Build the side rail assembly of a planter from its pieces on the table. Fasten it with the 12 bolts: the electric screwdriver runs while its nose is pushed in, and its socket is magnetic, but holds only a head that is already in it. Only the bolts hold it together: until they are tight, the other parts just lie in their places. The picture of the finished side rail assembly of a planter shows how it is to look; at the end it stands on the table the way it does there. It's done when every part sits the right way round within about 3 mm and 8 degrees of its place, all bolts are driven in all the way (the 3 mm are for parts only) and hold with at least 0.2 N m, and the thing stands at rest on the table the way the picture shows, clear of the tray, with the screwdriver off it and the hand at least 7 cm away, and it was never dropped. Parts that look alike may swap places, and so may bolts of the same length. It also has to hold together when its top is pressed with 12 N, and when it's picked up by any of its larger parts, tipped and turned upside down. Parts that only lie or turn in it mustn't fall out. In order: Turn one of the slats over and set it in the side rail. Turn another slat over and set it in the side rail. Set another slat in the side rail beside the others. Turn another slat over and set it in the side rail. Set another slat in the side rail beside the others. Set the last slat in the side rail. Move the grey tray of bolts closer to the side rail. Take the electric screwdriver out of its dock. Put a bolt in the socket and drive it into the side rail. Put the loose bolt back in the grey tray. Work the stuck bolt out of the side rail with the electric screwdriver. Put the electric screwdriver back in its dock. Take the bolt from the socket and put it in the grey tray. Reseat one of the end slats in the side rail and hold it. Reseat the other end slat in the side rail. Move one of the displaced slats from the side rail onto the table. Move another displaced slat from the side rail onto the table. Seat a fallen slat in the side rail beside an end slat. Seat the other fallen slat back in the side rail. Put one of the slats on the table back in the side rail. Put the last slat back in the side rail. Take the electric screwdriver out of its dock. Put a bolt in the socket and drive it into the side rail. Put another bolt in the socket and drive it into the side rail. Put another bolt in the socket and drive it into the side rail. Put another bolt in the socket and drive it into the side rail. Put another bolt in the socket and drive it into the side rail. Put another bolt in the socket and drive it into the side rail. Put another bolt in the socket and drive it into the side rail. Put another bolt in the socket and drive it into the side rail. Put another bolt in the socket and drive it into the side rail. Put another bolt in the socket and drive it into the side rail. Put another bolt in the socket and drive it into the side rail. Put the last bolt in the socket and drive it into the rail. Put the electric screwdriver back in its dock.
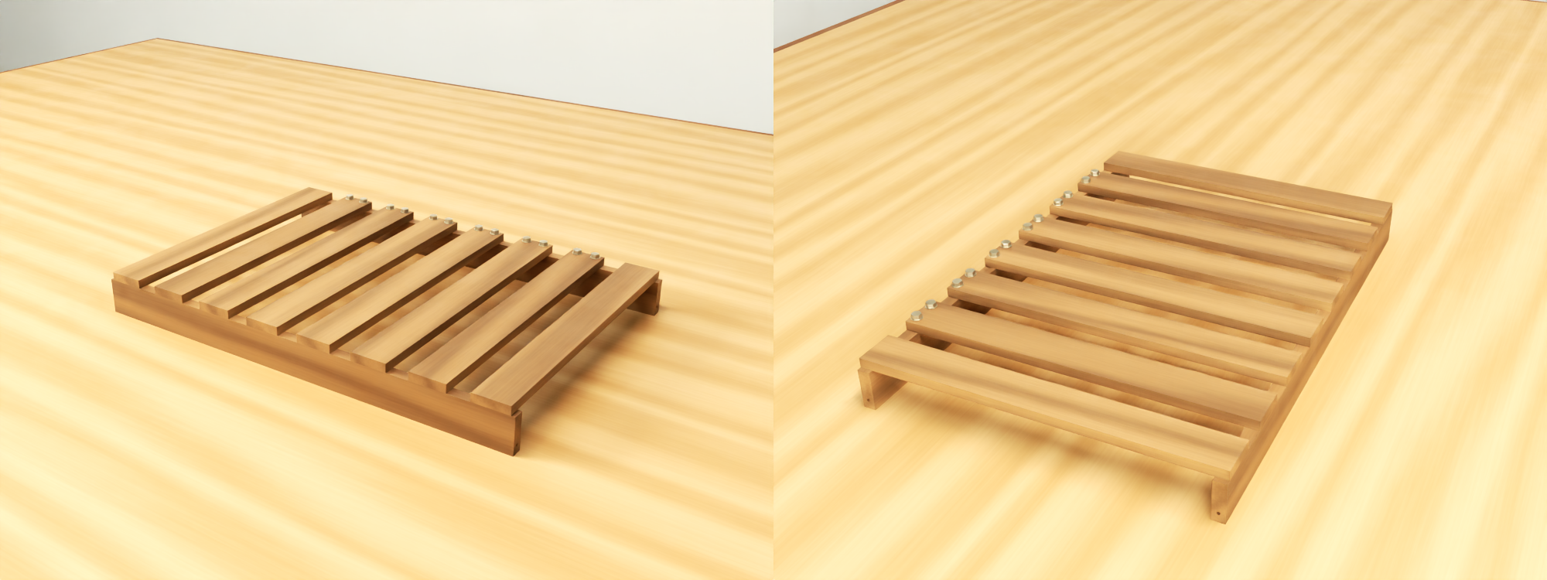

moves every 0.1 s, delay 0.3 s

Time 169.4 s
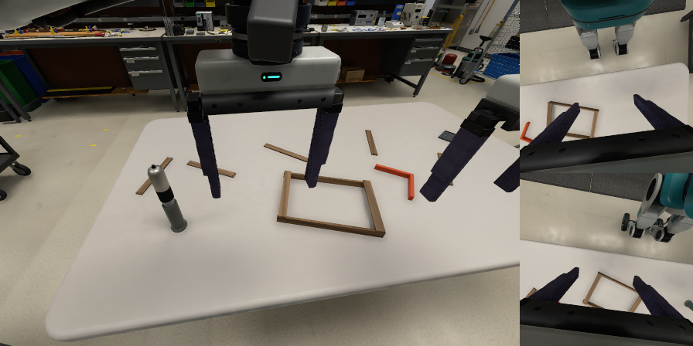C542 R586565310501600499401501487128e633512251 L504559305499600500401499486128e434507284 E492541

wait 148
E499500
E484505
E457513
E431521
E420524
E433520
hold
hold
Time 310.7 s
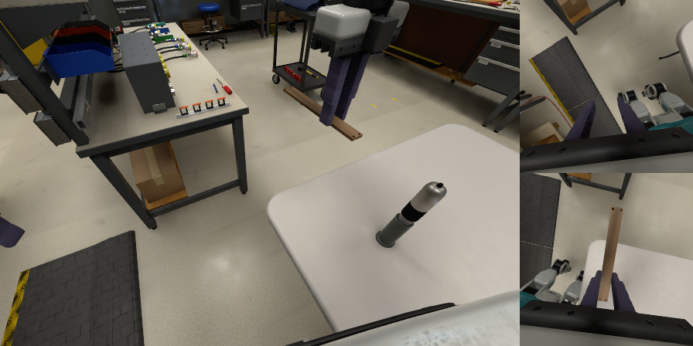C548 R531559339499600501585500552024e596500299 L406569278502600500599498512052e366521222 E487548

R517500495500504501500 L510499513500504500500 B500500534
R519500494500505501500 L512500514500505501500 B500500522
R522500493500505500500 L513500515500505501500 B500500509
R522500493500505499500 L514500516500505500500 B496500501
R518500494500504500500 L512500513500504500500 B487500499
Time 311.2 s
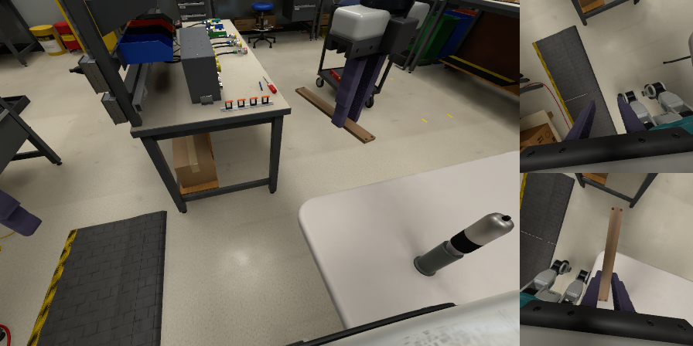C548 R541557336499600501589501545024e602500296 L412568286502600500600498504052e367517229 E487548

R511499495500503500500 L507499507 B476500500
L502499501501501500500 B467500501
R501499498 B458500500
R501500499 L500500500 B451500500
B444500500
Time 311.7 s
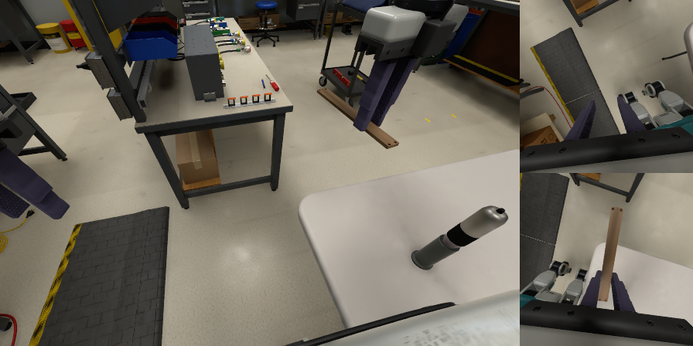C548 R551559332499600501593501538024e610505292 L419569291501600499600499497052e371516237 E487548

B439500500
B436500500
B434500500
B433500500
B433500500
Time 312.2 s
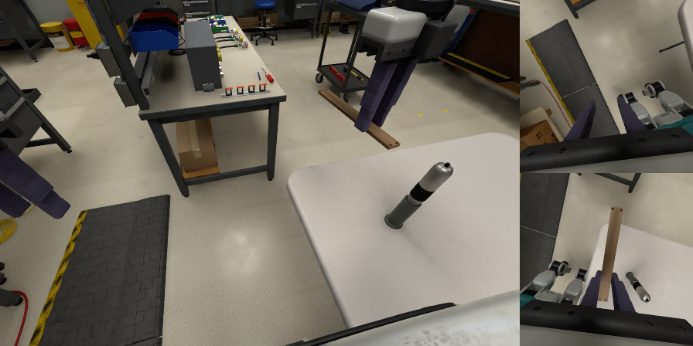C548 R554561325499600501593500537024e612507287 L421571286501600499600499496052e373518234 E487548

B436500500
B440500500
B445500500
B452500500
B459500500
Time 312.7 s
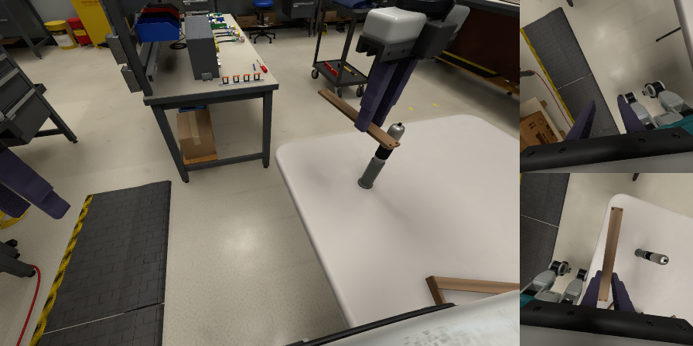C547 R553560329499600501593500537024e611506290 L420571289501600500600499496052e372517237 E487548

B468500500
B477500500
B487500500
B496500499
R501501501 L501501502 B501500495
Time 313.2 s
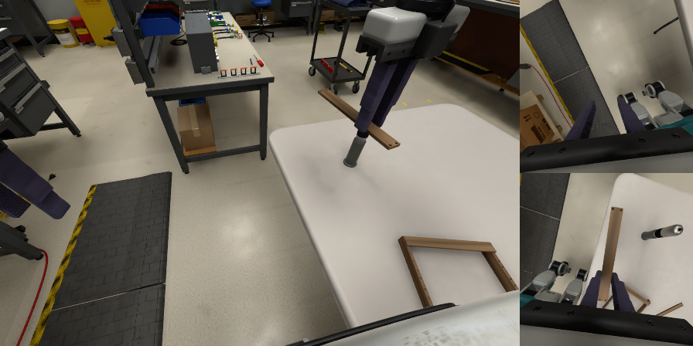C548 R552558329499600501593500538024e611505289 L419569290501600500600499496052e372516235 E487548

R505501499499501500500e503498496 L504501505500501500500e502495503 B501500488
R510500496500502500500 L507500507500503500500 B500500480
R513499494501503500500 L509499508500503500500 B499500473
R513500494500503500500 L509500509500503500500 B499500466
R513500495499503500500 L509500509500503500500 B499500460
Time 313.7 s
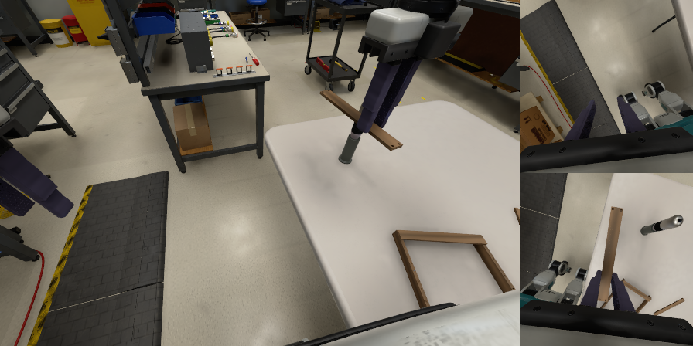C548 R553559330499600500593500536024e610505289 L419570293501600500600499494052e371516236 E487548

R512500495500503500500 L509500508500503500500 B500500454
R512500494500503500500 L509500508500503500500 B500500448
R511500494500503500500 L508500508500503500500 B500500442
R511500495500503500500 L508500507500503500500 B500500437
R510500495500503499500 L508499506501502500500 B500500432
